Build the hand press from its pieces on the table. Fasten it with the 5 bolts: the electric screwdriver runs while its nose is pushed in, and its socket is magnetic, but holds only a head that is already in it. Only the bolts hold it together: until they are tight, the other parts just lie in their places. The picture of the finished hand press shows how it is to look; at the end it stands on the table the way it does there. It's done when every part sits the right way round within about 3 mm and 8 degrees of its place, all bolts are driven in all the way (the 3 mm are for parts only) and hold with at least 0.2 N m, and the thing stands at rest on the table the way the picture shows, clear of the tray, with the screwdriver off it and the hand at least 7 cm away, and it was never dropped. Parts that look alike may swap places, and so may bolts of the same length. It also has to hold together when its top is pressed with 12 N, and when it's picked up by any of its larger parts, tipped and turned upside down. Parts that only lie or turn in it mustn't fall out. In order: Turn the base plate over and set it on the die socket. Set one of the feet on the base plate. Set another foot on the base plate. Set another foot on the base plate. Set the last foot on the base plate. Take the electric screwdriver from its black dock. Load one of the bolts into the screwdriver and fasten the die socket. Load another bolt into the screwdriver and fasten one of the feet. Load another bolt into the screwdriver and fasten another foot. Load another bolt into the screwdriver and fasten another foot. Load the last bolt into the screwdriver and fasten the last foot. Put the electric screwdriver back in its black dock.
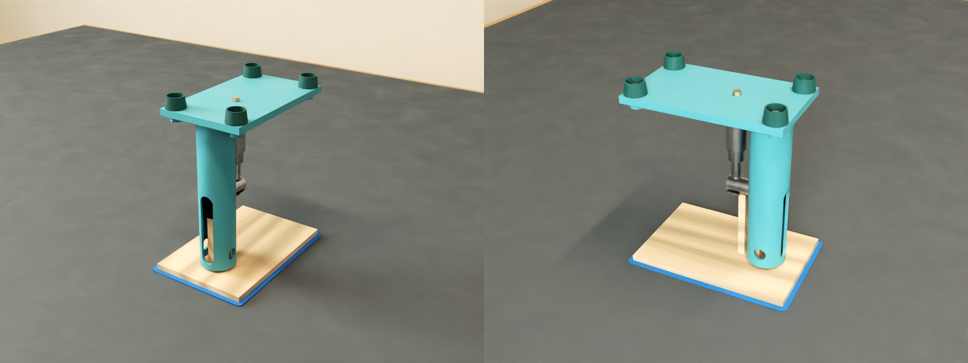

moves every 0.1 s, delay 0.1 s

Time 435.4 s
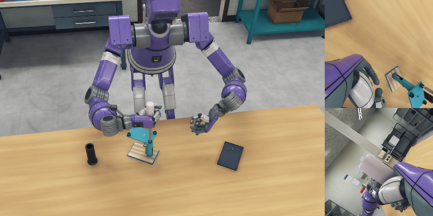C546 R506758505562496579578497438000t535563603i520536569m505536569r491532563e432787547 L542796514401514505489407534003t517465606i518440607m507456574r490460566e604791590

R500500500m501510488
R500500499
R500501498
R500502499
R501502500
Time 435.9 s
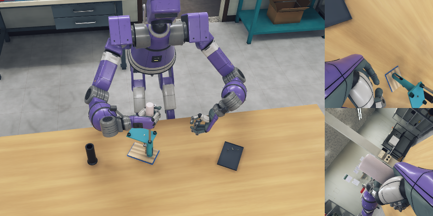C546 R506758504562496579578497438000t535563603i520536569m506536569r491532563e432787547 L542796514401514505489407534003t517465606i518440607m507456574r490460566e604791590

hold
R500501500
hold
hold
Ri501510487m500510488
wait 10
Rm499510488
hold
hold
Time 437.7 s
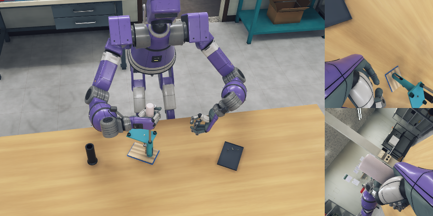C546 R506759505562496579579497438000t535563603i520536569m505536569r491532563e432787547 L542796514401514505489407534003t517465606i518440607m507456574r490460566e604791590

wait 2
Rm500510488
Ri502510487
R500500501
Rm501510488
R500501501r500509491
R500501501
R500502501
hold
R500502501
hold
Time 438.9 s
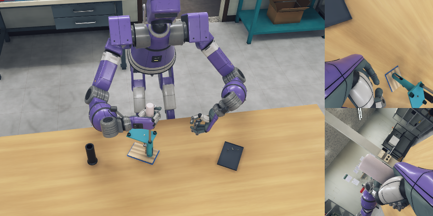C546 R506760505562496579578496438000t535563603i520536569m506536569r491532563e432788548 L542796514401514505489407534003t517465606i518440607m507456574r490460566e604791590

Rr499509491
hold
hold
hold
Rm499510488
hold
hold
hold
Rr499509492
hold
hold
hold
Ri501510488m500510488
hold
hold
hold
Ri501510487
Rr499509491
Rm501510488
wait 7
Rm500510488
Ri502510487
hold
hold
hold
hold
hold
Rm499510488
hold
hold
hold
hold
hold
hold
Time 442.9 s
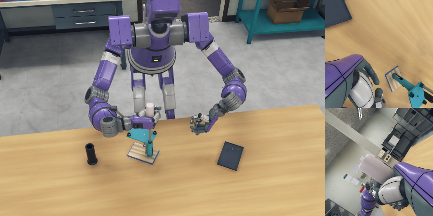C546 R506760505562497579579496438000t535563603i520537570m505536569r491532563e432788548 L542796514401514505489407534003t517465606i518440607m507456574r490460566e604791590

hold
Rm500510488
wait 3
Rm501510488
R500503500
Rr500509491
hold
hold
R501503499
R501502500r499509491
R500502501
